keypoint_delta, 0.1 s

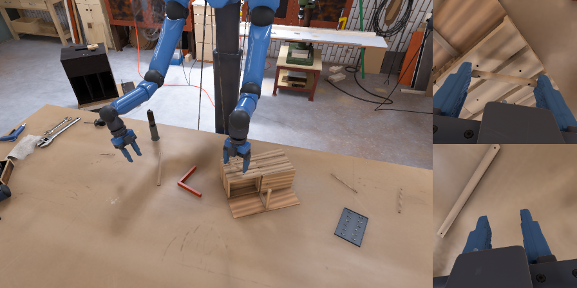R -388 836 857, 33 92 -22, -62 4 -78, 40. L 72 784 750, -3 100 -6, -81 1 58, 82. Base. Camera 948, -1 67 75, 100 1 0

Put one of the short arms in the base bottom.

R465511517474511506484501499 L503504489510502501505500516
